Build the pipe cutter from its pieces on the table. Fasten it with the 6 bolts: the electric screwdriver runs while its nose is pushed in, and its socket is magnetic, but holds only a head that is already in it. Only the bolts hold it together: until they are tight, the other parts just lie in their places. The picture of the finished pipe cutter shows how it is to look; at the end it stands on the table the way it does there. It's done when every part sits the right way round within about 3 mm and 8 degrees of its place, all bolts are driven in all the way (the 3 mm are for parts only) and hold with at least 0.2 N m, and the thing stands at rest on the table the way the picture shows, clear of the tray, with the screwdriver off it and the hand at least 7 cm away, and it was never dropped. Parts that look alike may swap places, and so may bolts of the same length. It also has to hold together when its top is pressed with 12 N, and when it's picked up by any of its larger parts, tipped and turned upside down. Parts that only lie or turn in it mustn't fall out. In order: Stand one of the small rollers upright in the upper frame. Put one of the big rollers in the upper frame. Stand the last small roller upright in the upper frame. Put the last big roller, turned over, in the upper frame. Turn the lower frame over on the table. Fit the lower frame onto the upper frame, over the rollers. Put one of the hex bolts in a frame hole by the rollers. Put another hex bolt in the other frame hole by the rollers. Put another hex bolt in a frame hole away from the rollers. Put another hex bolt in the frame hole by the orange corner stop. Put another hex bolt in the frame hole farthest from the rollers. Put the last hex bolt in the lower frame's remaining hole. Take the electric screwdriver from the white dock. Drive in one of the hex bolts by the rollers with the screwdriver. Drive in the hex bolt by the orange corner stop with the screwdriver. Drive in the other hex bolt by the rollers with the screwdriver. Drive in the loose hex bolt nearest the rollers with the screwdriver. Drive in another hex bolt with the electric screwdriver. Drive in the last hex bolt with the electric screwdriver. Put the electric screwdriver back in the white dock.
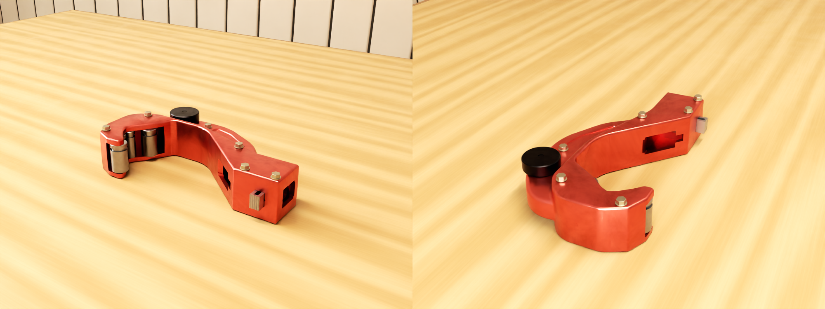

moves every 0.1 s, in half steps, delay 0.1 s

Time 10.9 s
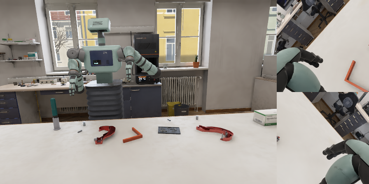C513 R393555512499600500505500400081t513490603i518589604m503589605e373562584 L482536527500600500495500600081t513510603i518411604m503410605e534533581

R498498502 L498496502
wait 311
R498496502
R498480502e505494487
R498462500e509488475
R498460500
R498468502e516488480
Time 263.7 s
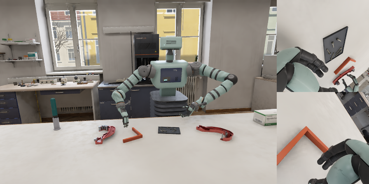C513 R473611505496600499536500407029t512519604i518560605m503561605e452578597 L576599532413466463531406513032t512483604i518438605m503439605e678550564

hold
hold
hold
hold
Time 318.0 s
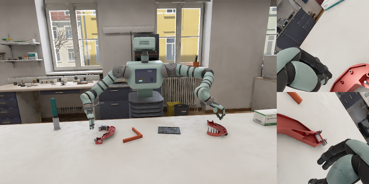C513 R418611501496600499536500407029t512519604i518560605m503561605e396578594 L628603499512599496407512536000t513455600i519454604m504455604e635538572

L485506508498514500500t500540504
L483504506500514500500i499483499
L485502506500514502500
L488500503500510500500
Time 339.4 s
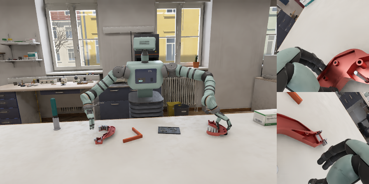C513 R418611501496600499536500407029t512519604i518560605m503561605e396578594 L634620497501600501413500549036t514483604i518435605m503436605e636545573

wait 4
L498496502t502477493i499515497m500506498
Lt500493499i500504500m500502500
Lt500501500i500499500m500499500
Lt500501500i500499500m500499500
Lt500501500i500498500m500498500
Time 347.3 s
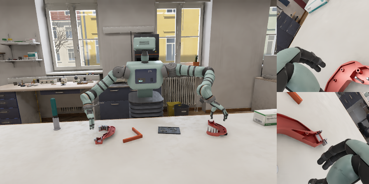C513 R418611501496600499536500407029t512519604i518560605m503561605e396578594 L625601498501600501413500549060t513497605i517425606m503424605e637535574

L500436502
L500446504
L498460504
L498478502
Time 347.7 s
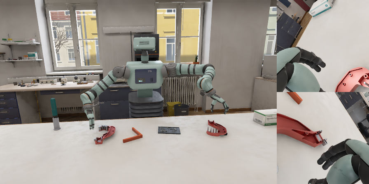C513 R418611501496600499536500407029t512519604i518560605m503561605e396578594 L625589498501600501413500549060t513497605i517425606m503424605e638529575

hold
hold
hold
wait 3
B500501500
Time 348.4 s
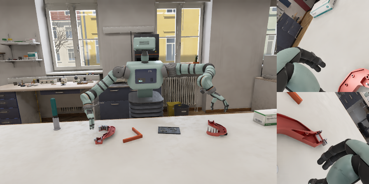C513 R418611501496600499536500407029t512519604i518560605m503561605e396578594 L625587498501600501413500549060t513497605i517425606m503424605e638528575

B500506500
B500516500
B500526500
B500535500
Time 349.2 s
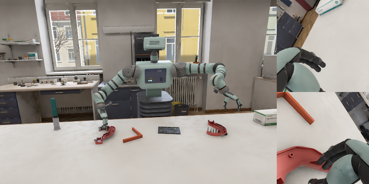C513 R443611503496600499536500407029t512519604i518560605m503561605e418578595 L650587499501600501413500549060t513497605i517425606m503424605e660528577

B500566501
B500567500
B500567500
B499567500
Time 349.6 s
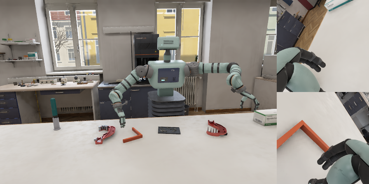C513 R472611504496600499536500407029t512519604i518560605m503561605e446578597 L679587501501600501413500549060t513497605i517425606m503424605e688528578

B499563500
B500559501
B500553501
B500546500
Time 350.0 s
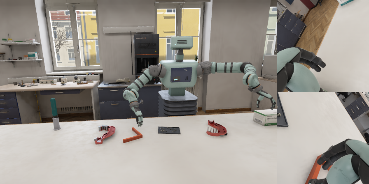C513 R500611506496600499537500407029t512519604i518560605m503561605e474578598 L707587503500600501413500549060t513497605i517425606m503424605e716528580

B500538500
B500529500
B500519500
B500509500
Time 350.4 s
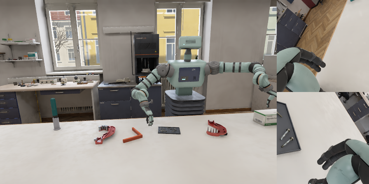C513 R515611507496600499537500407029t512519604i518560605m503561605e491578599 L722587504500600501413500549060t513497605i517425606m503424605e733528581

hold
hold
hold
hold
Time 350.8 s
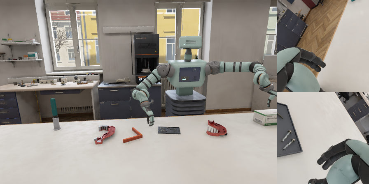C513 R515611507496600499537500407029t512519604i518560605m503561605e494578599 L722587504501600501413500549060t513497605i517425606m503424605e736528581

hold
hold
hold
hold
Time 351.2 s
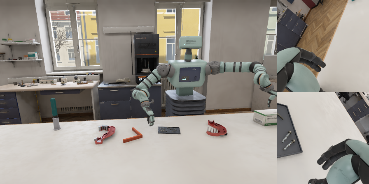C513 R516611507496600499537500407029t512519604i518560605m503561605e494578599 L723587504501600501413500549060t513497605i517425606m503424605e736528581

hold
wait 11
Rt500499500i500501500
Rt500495501i499506502m500495497
Rt500486502i498516502m501485487
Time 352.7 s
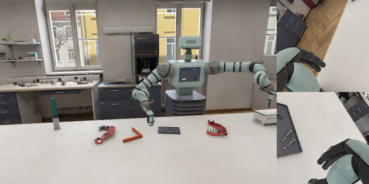C513 R516611507496600499537500407030t512518604i518561605m503560605e493578599 L723587504501600501413500549060t513497605i517425606m503424605e736528581

Rt500477500i496523499m501477471
Rt501476498i496522497m502481466
Rm501492475
Rt500491498m501498484
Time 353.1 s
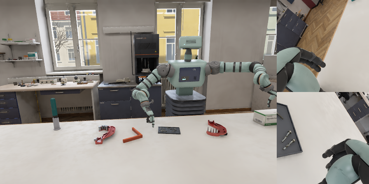C513 R516611507496600499537500407054t513495605i514586605m505537573e493578599 L723587504501600501413500549060t513497605i517425606m503424605e736528581

hold
hold
hold
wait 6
R500494502
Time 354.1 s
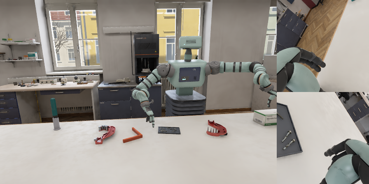C513 R516611507496600499537500407061t513490603i513589604m505536563e493578599 L723587504501600501413500549060t513497605i517425606m503424605e736528581

R502480504
R509466505t500502501i500497501
R540470516498492504500t500508501i500492501
R573484527495484509500t500512501i500489501
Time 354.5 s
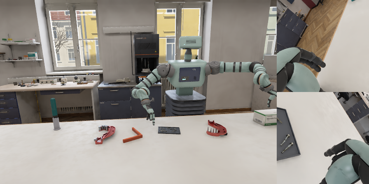C513 R517607507495600498537500407059t513490603i513588604m505536563e492577599 L723587504501600501413500549060t513497605i517425606m503424605e736528581

R590494533495482511500t500512501i500493501e514518499
R594500534495480509500i499494500
R592498531495480509500t500499500i500495500
R591496529495480509500t500508501i500483500m500500498
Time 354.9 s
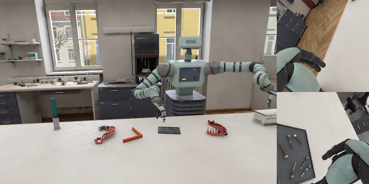C513 R537606514488599493550500413041t513504606i513577605m505536563e494579599 L723587504501600501413500549060t513497605i517425606m503424605e736528581

R592498533495480509500t501525498i502470496m500500497e528524481
R590500537495482509500t502535495i503465492
R590498537493482507500t500495498i500512500m500500501
R592498537493480507500
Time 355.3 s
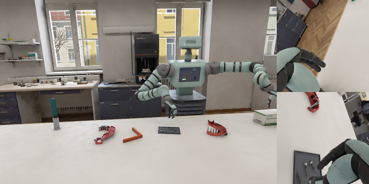C513 R557606521482597486562500421001t514527604i515545601m505536560e500584596 L723587504501600501413500549060t513497605i517425606m503424605e736528581

R590498535493480507500e546530477
R588498535493480507500
R588498535493480507500
R588498535493480507500
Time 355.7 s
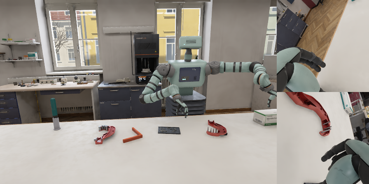C513 R577607528479595478573500431037t513505605i513574605m505536562e509590591 L723587504501600501413500549060t513497605i517425606m503424605e736528581

R590498535493480507500
R590498535491482507500
R590498533490482505500
R590500533490480505500
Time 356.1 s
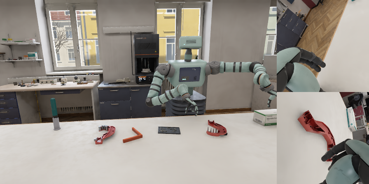C513 R597607535477592468582500442038t513504605i513574605m505536562e523596586 L723587504501600501413500549060t513497605i517425606m503424605e736528581

R588504535490480505500
R586506537490480503500
R582506536490482503500
R578506532492484503500
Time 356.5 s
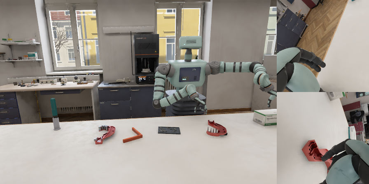C513 R617608542479589458589500455038t513504605i513574605m505536562e537599583 L723587504501600501413500549060t513497605i517425606m503424605e736528581

R559506526494486503500
R538502516496490500500
R519498508
hold
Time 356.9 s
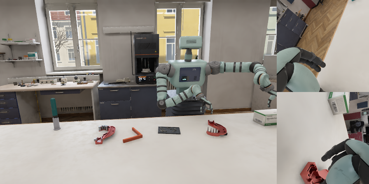C513 R629609546481586453593500462038t513504605i513574605m505536562e547600581 L723587504500600501413500549060t513497605i517425606m503424605e736528581

hold
hold
hold
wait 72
R500500498
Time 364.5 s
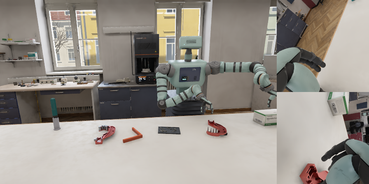C513 R629609546482586453593500463038t513504605i513574605m505536562e548600581 L723587504500600501413500549060t513497605i517425606m503424605e736528581

R504512483500498500500
R508524465
R513534452498498500500
R515538450e498478464
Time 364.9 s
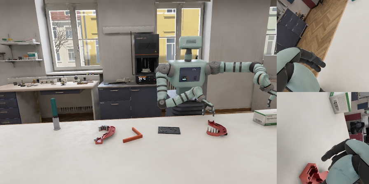C513 R631614541482586453593500463038t513504605i513574605m505536562e547598578 L723587504501600501413500549060t513497605i517425606m503424605e736528581

R506536463500498500500
R498528478
R495520488
R495512494
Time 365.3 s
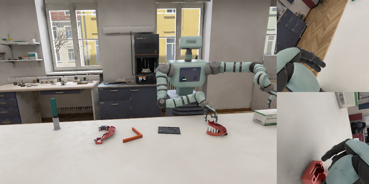C513 R632621533482586453593500464038t513504605i513574605m505536562e547595573 L723587504500600501413500549060t513497605i517425606m503424605e736528581

R496506498
hold
hold
R498496502
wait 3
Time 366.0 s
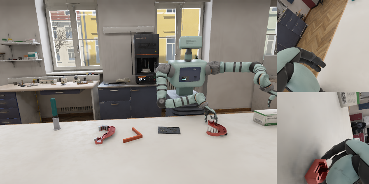C513 R632623533482586453593500464038t513504605i513574605m505536562e546595573 L723587504500600501413500549060t513497605i517425606m503424605e736528581

R498500500
R498502500
R498502500
R498500500
hold
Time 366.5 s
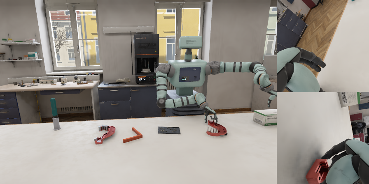C513 R632624532482586453593500464038t513504605i513574605m505536562e546595573 L723587504500600501413500549060t513497605i517425606m503424605e736528581

hold
Rt500504500i500495500
hold
Ri500495500
Rt500503500i500495500
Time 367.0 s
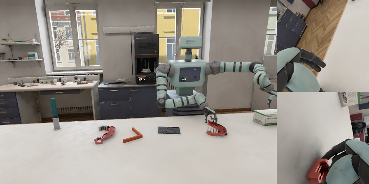C513 R632624532482586453593500464033t513507605i513570605m505536562e546595573 L723587504500600501413500549060t513497605i517425606m503424605e736528581

Rt500503500i500495500
Ri500495500
Rt500504500i500495500
Rt500504500i500495500
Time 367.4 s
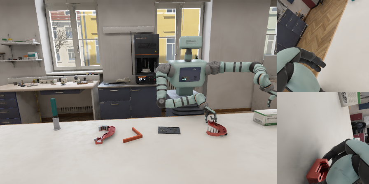C513 R632624532482586453593500464027t513511605i513564605m505536562e546595573 L723587504500600501413500549060t513497605i517425606m503424605e736528581

Rt500504500i499500500
Rt500500499i500499500
Rt500508499i500491499
Rt501517497i502481496m500500498
Rt502525494i503475492m500500497
hold
Rt502526494i504475492m500500497
Rm500500497
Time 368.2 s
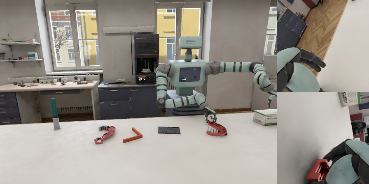C513 R632624532482586453593500465023t513513604i513561605m505536559e546595573 L723587504500600501413500549060t513497605i517425606m503424605e736528581

Ri503475492
Rm500500497
hold
Rm500500498
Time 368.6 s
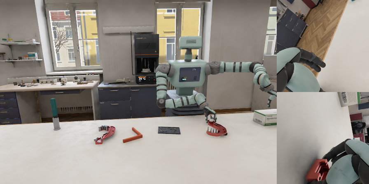C513 R632624532482586453593500464023t513514605i513561605m505536556e546595573 L723587504500600501413500549060t513497605i517425606m503424605e736528581

Rm500500498
Rm500501498
hold
R498492500
R498484500
R496472500t502526493
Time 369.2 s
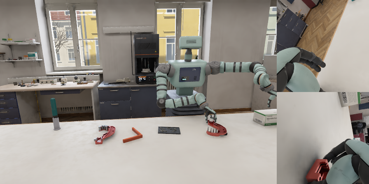C513 R632623532482586453593500465023t513514605i512561605m505537553e546595573 L723587504500600501413500549060t513497605i517425606m503424605e736528581

R496462500
R498456500
R500456502
R500456504
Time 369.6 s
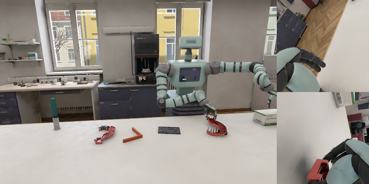C513 R631617532482586453594500465023t512514604i512561605m505537553e546594572 L723587504500600501413500549060t513497605i517425606m503424605e736528581

R500456504
R498462504
R496472502
R496484502
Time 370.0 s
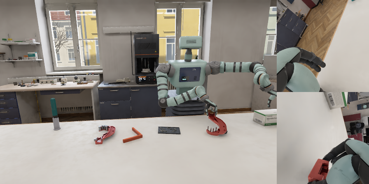C513 R632608532482586453594500465023t512514604i512561605m505537553e549594571 L723587504500600501413500549060t513497605i517425606m503424605e736528581

R498492502
hold
hold
hold
hold
hold
hold
hold
hold
hold
hold
hold
hold
hold
hold
hold
hold
hold
Rt502525494
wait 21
Rt501525493
hold
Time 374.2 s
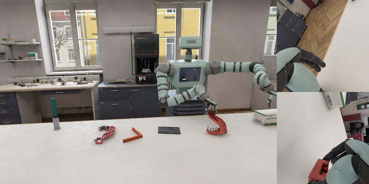C513 R631607532482586453593500464023t512514605i512561605m505537553e549594571 L723587504500600501413500549060t513497605i517425606m503424605e736528581

hold
hold
hold
Rt502525494
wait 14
Rt503525494
hold
hold
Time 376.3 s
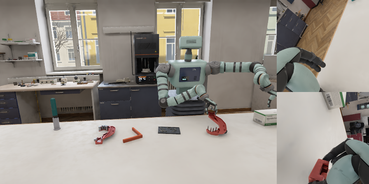C513 R631607532482586453593500464023t512514604i512561605m505537553e549594571 L723587504500600501413500549060t513497605i517425606m503424605e736528581

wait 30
Rt502525494
hold
hold
hold
hold
hold
hold
hold
hold
hold
hold
R498490502
R498476502
R498462502e509492487
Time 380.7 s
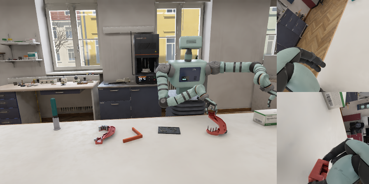C513 R631606532482586453593500464023t512514604i512561605m505537553e549594571 L723587504500600501413500549060t513497605i517425606m503424605e736528581

R498450502
R498442502e511478471
R498440502e506466459
R498442500500504498500e508462457
